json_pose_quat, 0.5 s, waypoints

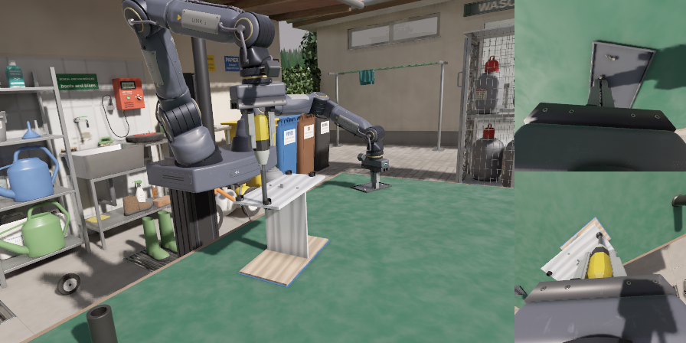R 489 -337 335, 0 0 -100, -45 -89 0, 33. L 460 485 15, 1 4 -100, -92 39 0, 2. Base. Camera 929 -908 436, -61 76 -23, 79 61 -7
{"right": {"position": [0.489, -0.337, 0.335], "rotation": [0.000, 0.972, -0.233, -0.001], "gripper": 0.033}, "left": {"position": [0.460, 0.485, 0.015], "rotation": [0.016, -0.551, 0.834, 0.012], "gripper": 0.002}, "base": [0.000, 0.000, 0.000]}

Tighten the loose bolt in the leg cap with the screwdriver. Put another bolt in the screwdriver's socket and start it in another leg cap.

{"right": {"position": [0.486, -0.337, 0.335], "rotation": [0.001, 0.992, 0.127, -0.002], "gripper": 0.000}, "left": {"position": [0.460, 0.485, 0.014], "gripper": 0.000}}
